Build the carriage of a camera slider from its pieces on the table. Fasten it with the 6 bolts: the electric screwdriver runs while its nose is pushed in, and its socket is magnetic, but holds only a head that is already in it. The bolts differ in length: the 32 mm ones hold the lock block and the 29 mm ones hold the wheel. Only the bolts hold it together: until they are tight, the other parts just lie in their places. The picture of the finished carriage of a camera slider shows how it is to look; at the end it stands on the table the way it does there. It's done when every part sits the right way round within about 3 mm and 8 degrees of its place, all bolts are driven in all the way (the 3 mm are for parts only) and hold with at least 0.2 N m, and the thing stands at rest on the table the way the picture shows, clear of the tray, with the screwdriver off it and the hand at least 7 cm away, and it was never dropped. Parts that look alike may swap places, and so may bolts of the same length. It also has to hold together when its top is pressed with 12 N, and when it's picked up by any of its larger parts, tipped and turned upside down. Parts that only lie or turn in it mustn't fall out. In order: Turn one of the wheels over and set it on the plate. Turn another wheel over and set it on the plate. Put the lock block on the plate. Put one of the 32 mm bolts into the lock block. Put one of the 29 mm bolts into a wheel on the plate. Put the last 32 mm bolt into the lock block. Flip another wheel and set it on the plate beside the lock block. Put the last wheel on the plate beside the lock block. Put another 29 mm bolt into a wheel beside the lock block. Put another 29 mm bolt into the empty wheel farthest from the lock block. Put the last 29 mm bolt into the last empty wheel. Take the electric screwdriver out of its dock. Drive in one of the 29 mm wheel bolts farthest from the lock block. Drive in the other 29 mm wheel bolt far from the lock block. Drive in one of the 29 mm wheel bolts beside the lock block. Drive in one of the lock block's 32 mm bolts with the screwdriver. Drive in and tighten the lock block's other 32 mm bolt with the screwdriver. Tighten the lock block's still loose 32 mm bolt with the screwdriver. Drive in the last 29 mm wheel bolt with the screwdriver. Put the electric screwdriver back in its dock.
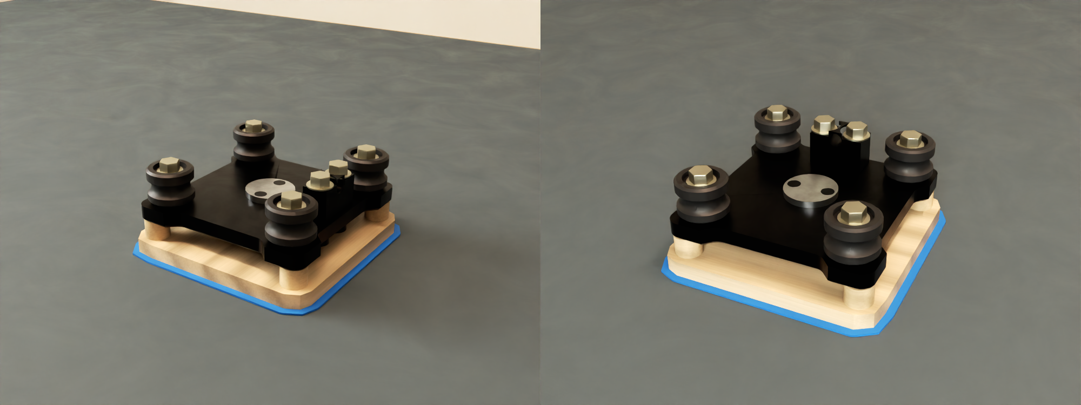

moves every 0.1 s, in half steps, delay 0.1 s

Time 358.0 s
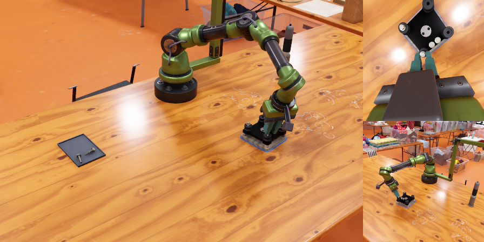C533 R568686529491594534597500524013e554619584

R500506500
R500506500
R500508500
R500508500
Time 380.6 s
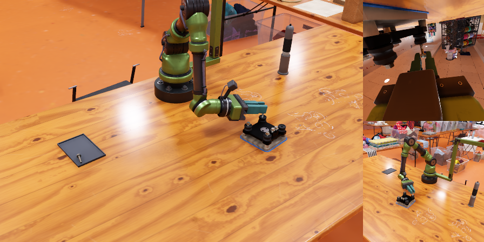C533 R569682560596515523476503597013e508598565

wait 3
R502500499
hold
R501502502
R499502503
hold
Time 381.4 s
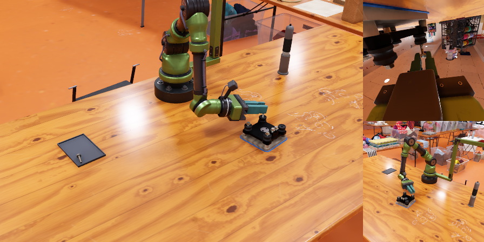C533 R569682560596515523476503597013e508598565

R497500499
hold
R499500498
hold
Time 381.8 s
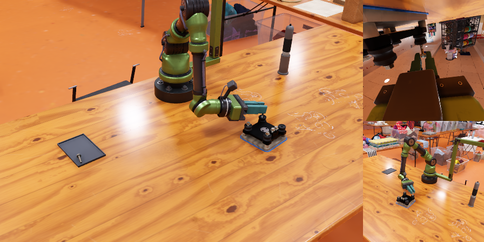C533 R569682560596515523476503597013e508598564

R502502499
hold
R502500499
hold
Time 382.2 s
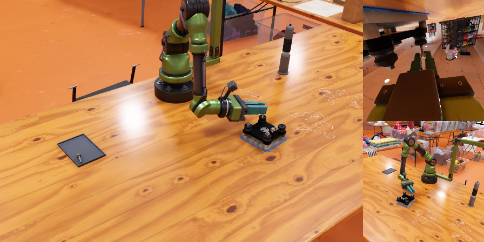C533 R569682559596514523476503597013e508598564

hold
R498500501
hold
hold
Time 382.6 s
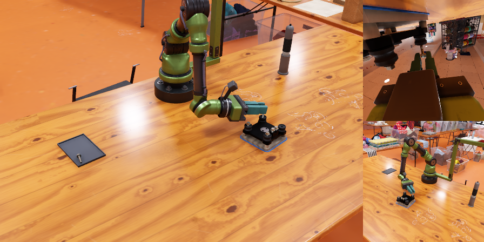C533 R569682559596515523476503597013e508598564

hold
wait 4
R500502500
R500504500
R500506500
